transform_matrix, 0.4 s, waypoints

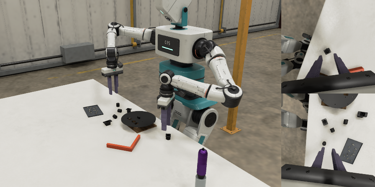R 391 -238 107, 0 0 -100, 100 5 0, 30. L 342 259 77, 0 0 -100, 83 56 0, 47. Base. Camera 1081 1237 751, -48 -79 -38, -85 52 -2
right matrix: -0.047 0.999 0.001 0.391 0.999 0.047 -0.002 -0.238 -0.002 0.001 -1.000 0.107; gripper: 0.030
left matrix: -0.564 0.826 0.002 0.342 0.826 0.564 0.002 0.259 0.000 0.003 -1.000 0.077; gripper: 0.047
base: 0.000 0.000 0.000

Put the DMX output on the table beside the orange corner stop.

right matrix: -0.047 0.999 0.003 0.391 0.999 0.047 -0.004 -0.238 -0.004 0.002 -1.000 0.107
left matrix: -0.803 0.596 0.004 0.334 0.596 0.803 0.002 0.268 -0.003 0.004 -1.000 0.079
